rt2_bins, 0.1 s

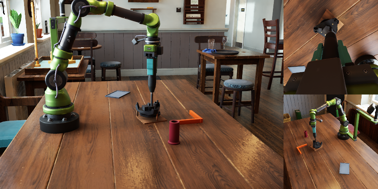R 416 42 231, 0 0 -100, -45 -89 0, 36. Camera 201 -1313 489, 12 96 -26, 99 -12 0

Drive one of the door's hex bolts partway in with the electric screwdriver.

0 128 128 128 128 128 128 254
